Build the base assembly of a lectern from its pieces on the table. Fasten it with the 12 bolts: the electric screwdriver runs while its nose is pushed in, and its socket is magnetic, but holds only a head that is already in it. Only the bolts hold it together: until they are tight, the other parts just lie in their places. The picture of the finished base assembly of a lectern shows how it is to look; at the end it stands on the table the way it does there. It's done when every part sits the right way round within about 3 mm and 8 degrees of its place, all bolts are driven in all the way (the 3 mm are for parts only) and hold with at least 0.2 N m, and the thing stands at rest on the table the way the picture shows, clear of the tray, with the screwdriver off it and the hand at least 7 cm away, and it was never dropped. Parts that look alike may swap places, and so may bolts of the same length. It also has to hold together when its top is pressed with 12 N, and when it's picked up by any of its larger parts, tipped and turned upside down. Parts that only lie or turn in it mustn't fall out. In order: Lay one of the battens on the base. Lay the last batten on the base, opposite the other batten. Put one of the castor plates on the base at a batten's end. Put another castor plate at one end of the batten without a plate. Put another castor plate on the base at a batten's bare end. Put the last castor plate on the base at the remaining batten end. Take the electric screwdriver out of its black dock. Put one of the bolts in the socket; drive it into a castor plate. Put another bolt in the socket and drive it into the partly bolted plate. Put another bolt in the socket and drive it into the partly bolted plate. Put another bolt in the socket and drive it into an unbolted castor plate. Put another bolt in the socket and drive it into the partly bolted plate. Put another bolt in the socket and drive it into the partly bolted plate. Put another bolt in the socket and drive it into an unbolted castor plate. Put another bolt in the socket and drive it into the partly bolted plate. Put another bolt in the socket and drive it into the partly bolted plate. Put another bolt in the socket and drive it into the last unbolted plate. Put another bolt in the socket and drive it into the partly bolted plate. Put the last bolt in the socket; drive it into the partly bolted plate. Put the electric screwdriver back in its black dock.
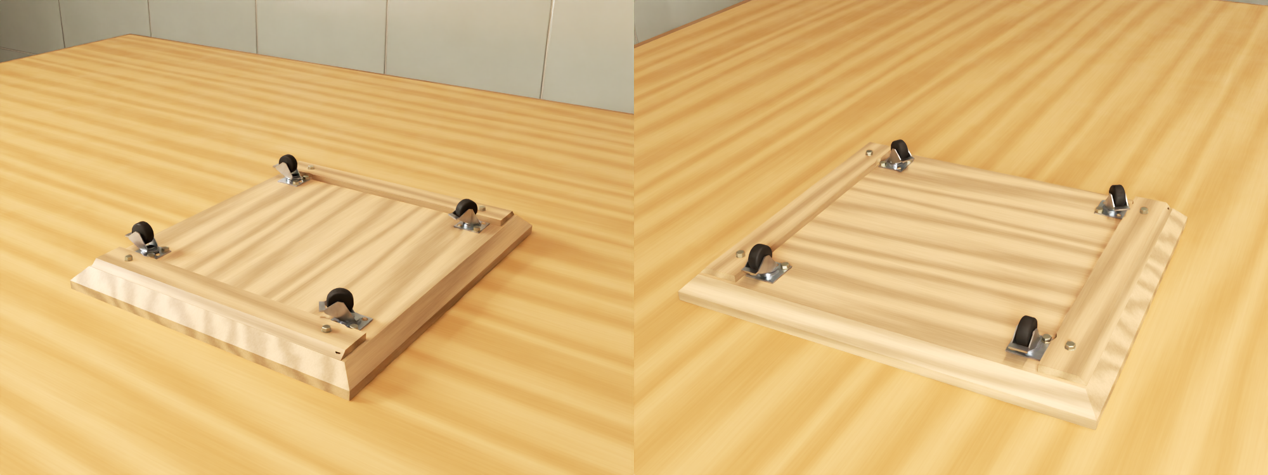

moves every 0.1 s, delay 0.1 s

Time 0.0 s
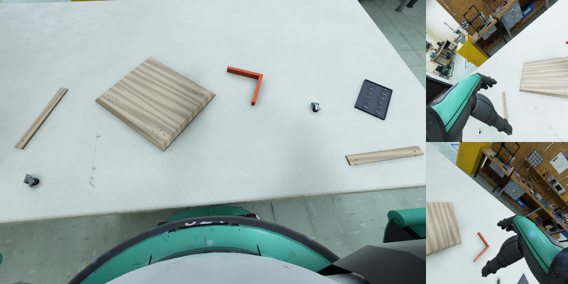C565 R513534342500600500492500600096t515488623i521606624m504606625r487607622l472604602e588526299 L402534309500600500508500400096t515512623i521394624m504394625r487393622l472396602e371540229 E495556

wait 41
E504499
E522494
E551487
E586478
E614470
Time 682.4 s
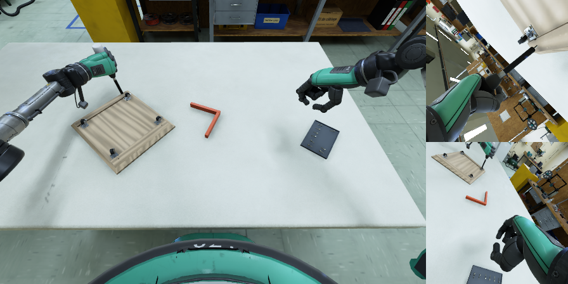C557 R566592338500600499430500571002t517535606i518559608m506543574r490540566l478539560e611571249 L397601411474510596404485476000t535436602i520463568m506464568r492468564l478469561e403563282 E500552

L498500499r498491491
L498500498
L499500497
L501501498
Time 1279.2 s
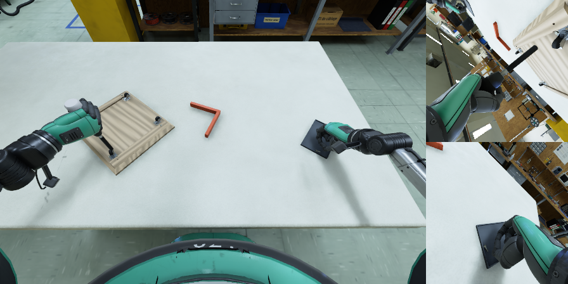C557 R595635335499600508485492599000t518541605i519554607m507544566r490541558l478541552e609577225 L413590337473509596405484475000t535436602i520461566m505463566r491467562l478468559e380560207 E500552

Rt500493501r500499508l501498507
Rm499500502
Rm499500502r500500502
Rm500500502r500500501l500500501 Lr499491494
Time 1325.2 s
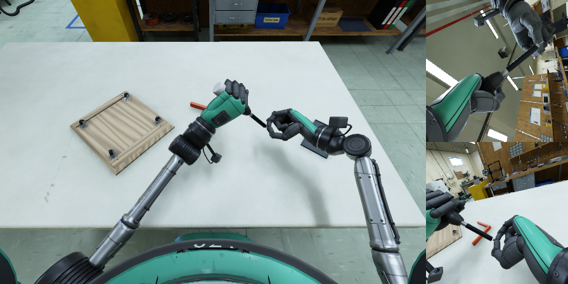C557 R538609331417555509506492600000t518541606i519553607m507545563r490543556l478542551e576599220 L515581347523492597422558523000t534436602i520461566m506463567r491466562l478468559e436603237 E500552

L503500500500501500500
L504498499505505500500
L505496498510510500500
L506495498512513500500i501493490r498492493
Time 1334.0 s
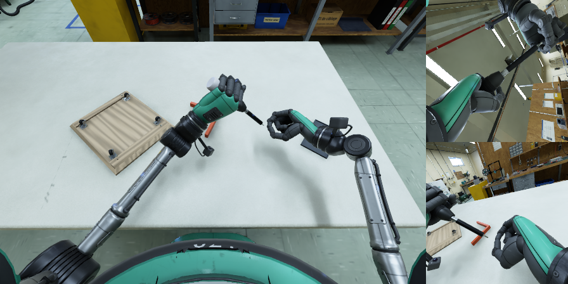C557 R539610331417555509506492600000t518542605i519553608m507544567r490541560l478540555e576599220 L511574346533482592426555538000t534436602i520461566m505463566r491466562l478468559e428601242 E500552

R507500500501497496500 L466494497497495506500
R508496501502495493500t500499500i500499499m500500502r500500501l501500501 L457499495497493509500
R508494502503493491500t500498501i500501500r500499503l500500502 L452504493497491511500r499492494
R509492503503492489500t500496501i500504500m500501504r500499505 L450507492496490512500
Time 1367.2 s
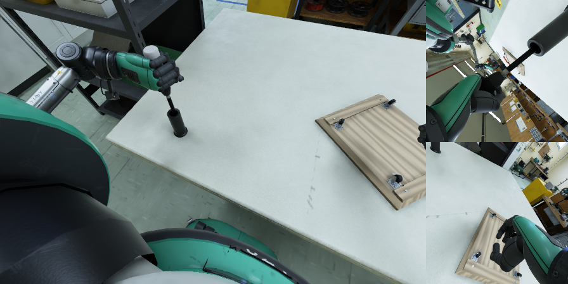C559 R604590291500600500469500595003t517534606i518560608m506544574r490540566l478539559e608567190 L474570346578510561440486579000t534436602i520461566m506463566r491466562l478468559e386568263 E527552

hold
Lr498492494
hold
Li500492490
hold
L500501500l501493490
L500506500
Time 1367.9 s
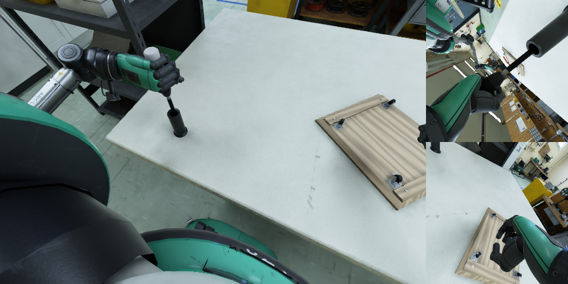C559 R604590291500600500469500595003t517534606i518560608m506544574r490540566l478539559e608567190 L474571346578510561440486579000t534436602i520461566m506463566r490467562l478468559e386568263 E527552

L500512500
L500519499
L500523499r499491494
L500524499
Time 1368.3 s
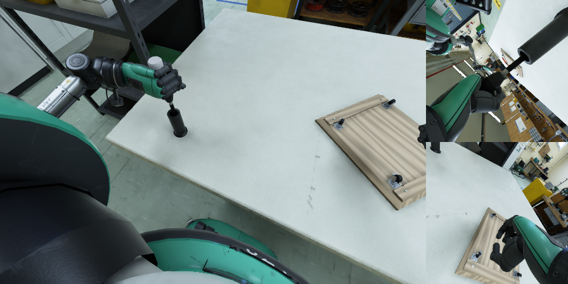C559 R604590291500600500469500595003t517534606i518560608m506544574r490540566l478539559e608567190 L474578346578510561440486579000t534436602i520461566m506463566r490466562l478468559e387570262 E527552

L500522500m500492494
L499518500
L499513500
L500508500r499492494
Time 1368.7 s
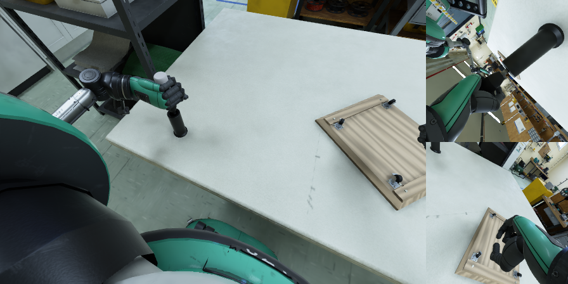C559 R604590291500600500469500595003t517534606i518560608m506544574r490540566l478539559e608567190 L474587346578510561440486579000t534436602i520461566m506463566r490466562l478468559e388572261 E527552

L500504500
hold
hold
Ll500493490
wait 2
L500500499
L500501499
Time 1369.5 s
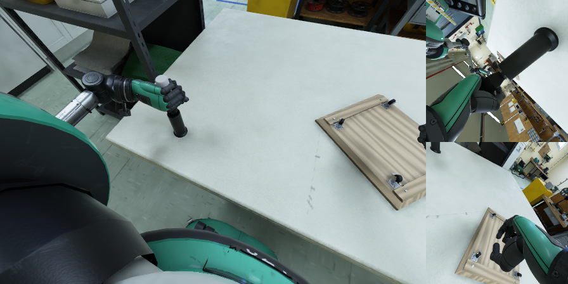C559 R604590291500600500469500595003t517534606i518560608m506544574r490540566l478539559e608567190 L474588346578510561440486579000t534436602i520461566m506463566r490466562l478468559e389572261 E527552

L500503500
L500504500m499492495r500491494
L500504500
L500504500
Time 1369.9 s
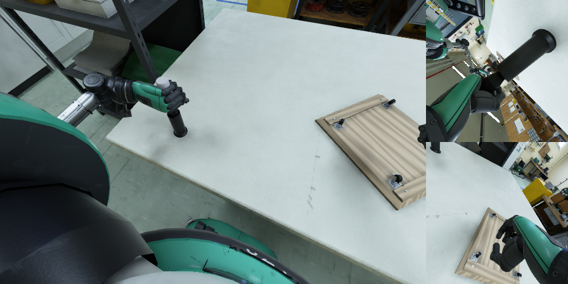C559 R604590291500600500469500595003t517534606i518560608m506544574r490540566l478539559e608567190 L474590346578510561440486579000t534436602i520461566m505463566r491466562l478468559e389573261 E527552

L500504500
L500504500
L501504500m500492495r499492494
L501505500
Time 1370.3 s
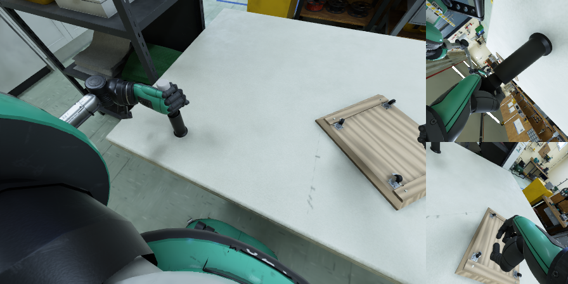C559 R605590291500600500469500595003t517534606i518560608m506544574r490540566l478539559e608567190 L474591346578510561440486579000t534436602i520461566m505463566r491466562l478468559e389573261 E527552

L501499500
Lr499492494
hold
hold
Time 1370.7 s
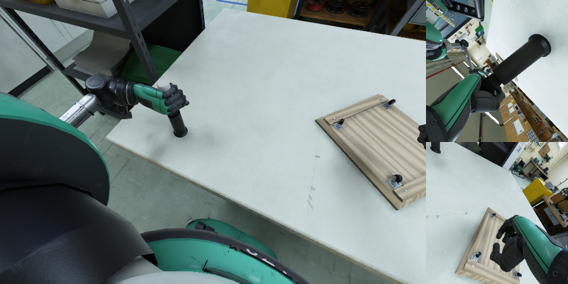C559 R604590291500600500469500595003t517534606i518560608m506544574r490540566l478539559e608567190 L474591346579511561441486579000t534436602i520461566m505463566r491466562l478468559e389573261 E527552

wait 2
Lr498492494
Lt500499500i500498499m500499499r500499499l500497497
Lt499506506i500503513m500500504r500499500
Lt498522518i500496539m500495526r500502512l501500503
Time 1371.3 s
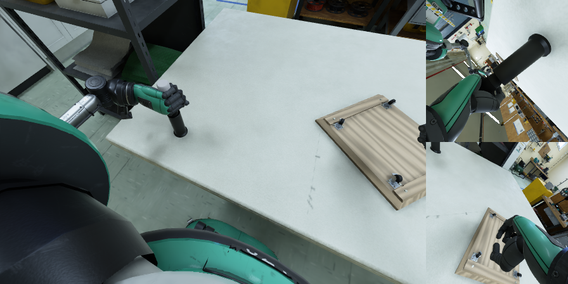C559 R605590291500600500469500595003t517534606i518560608m506544574r490540566l478539559e608567190 L474591346579511561440486579000t535436603i520461567m505463567r491467563l477468560e389573261 E527552

Lt490553523i502466557m499466552r498482546l500496526
Lt486560516i505434544m499445551r496448558l496468546
Lt485550504i503443519m499439530r497429543l494437539
Lt489530496i496465499m500467508r499443514l495434514
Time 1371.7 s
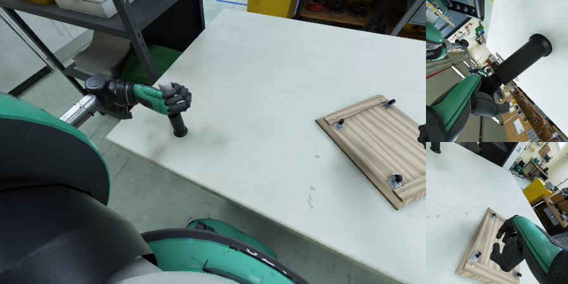C559 R604590291500600500469500595003t517534606i518560608m506544574r490540566l478539559e608567190 L474591346578511561440486579056t524491627i525416628m504424623r488437619l476453600e389573261 E527552

Li497488497m500483500r500473499l499463498
Lt497507498m500491499r500490497l500486495
Ll500496498
Ll499495497
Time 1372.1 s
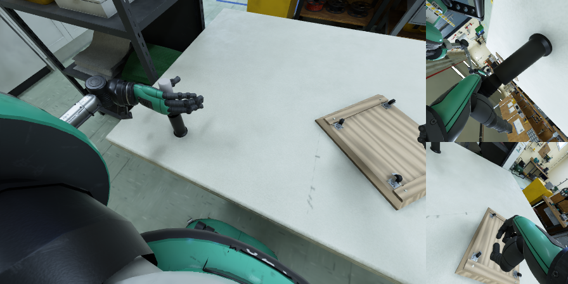C559 R604590291500600500469500595003t517534606i518560608m506544574r490540566l478539559e608567190 L474591346578511561440486579096t515512623i521395624m504396625r487395622l473400604e389573261 E527552

L499500500r500499500
L498500498l500498499
L495500495
L492500493
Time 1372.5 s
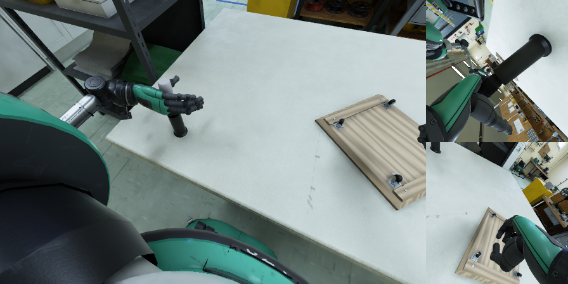C559 R604590291500600500469500595003t517534606i518560608m506544574r490540566l478539559e608567190 L473591346578511561440486579096t515512623i521395624m504394625r487393621l472395602e389573260 E527552

L489499491
L487499489
L480498484
L471496479
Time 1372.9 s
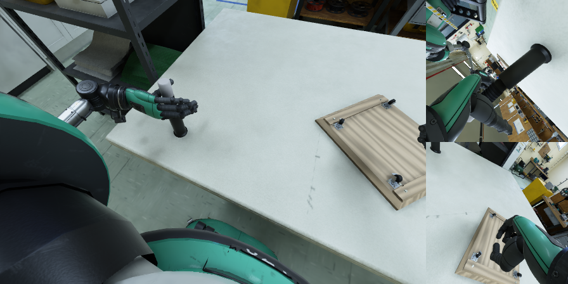C559 R604590291500600500469500595003t517534606i518560608m506544574r490540566l478539559e608567190 L468591341578510561440486579096t515512623i521395624m504394625r487393621l472396602e388571253 E527552

L467494475
L467493474
L472494478
L479495483
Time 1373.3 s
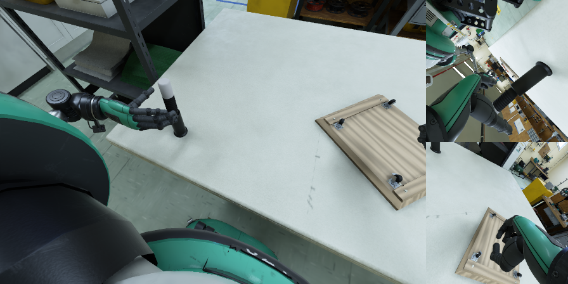C559 R604590291500600500469500595003t517534606i518560608m506544574r490540566l478539559e608567190 L454589331578510561440486579096t515512623i521395624m504394625r487393621l472396602e387568239 E527552

L488497490
L495499496
hold
hold
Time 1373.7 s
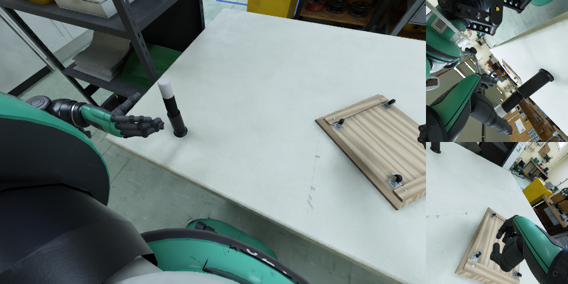C559 R604590291500600500469500595003t517534606i518560608m506544574r490540566l478539559e608567190 L449588327578510561440486579096t515512623i521395624m504394625r487393621l472396602e388568236 E527552

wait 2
E495499
E475496
E443492
E409487
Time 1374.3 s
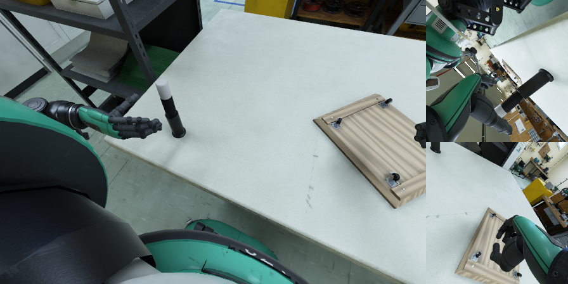C559 R601590297500600500464500593003t517534606i518560608m506544574r490540566l478539559e610567196 L444588324575510565436486576096t515512623i521395624m504394625r487393621l472396602e387568230 E524552

E385484
E375482
E383483
E407487
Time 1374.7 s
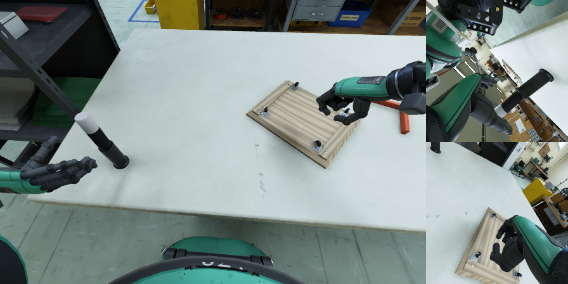C556 R559591335500600500426500567003t517534606i518560608m506544574r490540566l478539559e613568249 L407589288537510592409486538096t515512623i521395624m504394625r487393621l472396602e400569179 E497548

E443492
hold
hold
hold
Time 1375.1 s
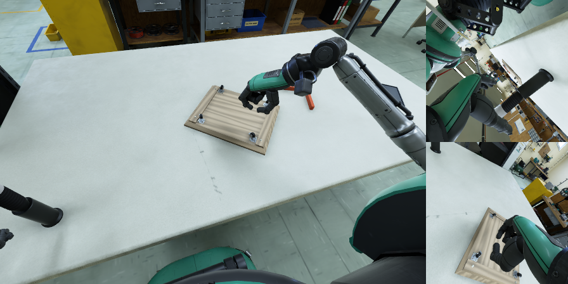C553 R531592347500600500411500546003t517534606i518560608m506544574r490540566l478539559e604569277 L395590263513510599402486514096t515512623i521395624m504394625r487393621l472396602e415570155 E482546

hold
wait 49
Rt500499500i499501500
R505495499500502500500t500493500i499507500
R513487497500504500500t500492501i499506500
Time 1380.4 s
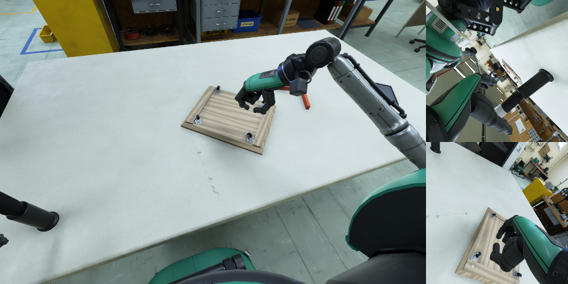C553 R531591347500600500412500547005t517532606i518562608m506544574r490540566l478539559e605569277 L395590263512510599402486514096t515512623i521395624m504394625r487393621l472396602e416570155 E482545

R523478494500507500500t500495500i499505500 L500499500501500500500
R532471492500510500500t500497500
R536467491500511500500t499495500i499506500
R536467490500511500500t498489502i499511500
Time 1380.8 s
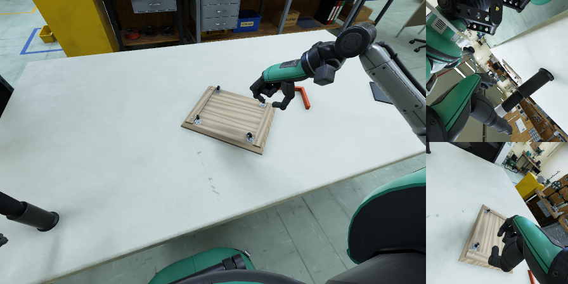C553 R543579344500600501419499558015t517525606i517568608m506544574r490540566l478539559e611564271 L395590263512509599402486514096t515512623i521395624m504394625r487393621l472396602e416570155 E482545

R536467490499511500500t497486507i498515506
R536466492499511499500t498485513i498517515
R531471493499510499500t499485515i499517516
R523478494499508500500t501482511i500516510
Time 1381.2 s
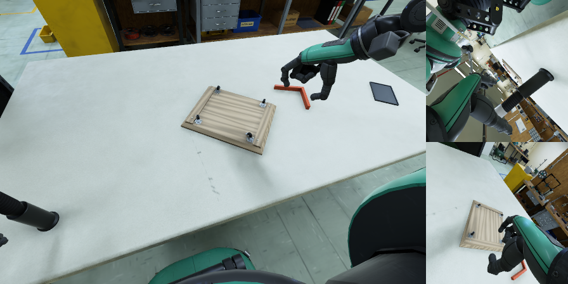C553 R558566340500600501429499570044t515507619i514590622m506544574r490540566l478539559e612565266 L395590263512509599402486514096t515512623i521395624m504394625r487393621l472396602e416570155 E482545

R514487496t502482504i501512502
R506495499499501499500t501487500i501510499
Rt499493498
Rt499497499i500504499
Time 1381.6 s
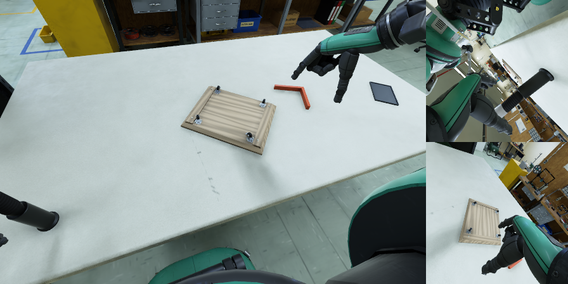C553 R561562339500600500432500573070t516489623i515605624m506544574r490540566l478539559e613565266 L395590263512509599402486513096t515512623i521395624m504394625r487393621l472396602e416570155 E482545

hold
hold
hold
hold
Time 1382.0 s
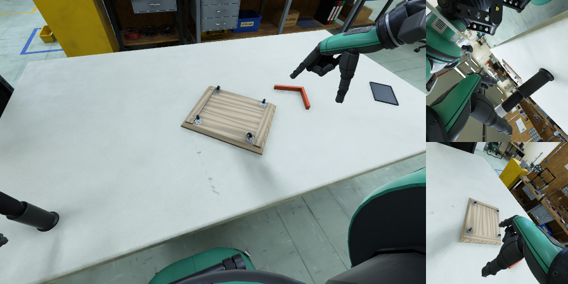C553 R561563339500600500432500573072t515488623i515606624m506544574r490540566l478539559e613565266 L395590263512509599402486513096t515512623i521395624m504394625r487393621l472396602e416570155 E482545

hold
L500500500
hold
hold
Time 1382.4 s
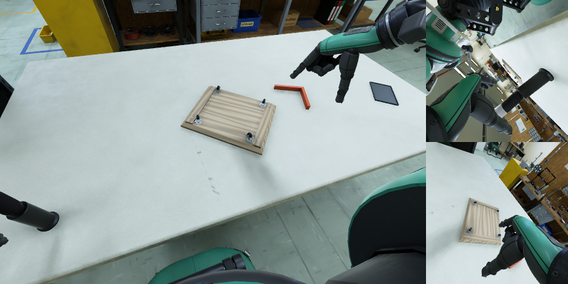C553 R561563339500600500432500573072t515488623i515606624m506544574r490540566l478539559e613565266 L395590263512509599402486513096t515512623i521395624m504394625r487393621l472396602e416570155 E482545

done
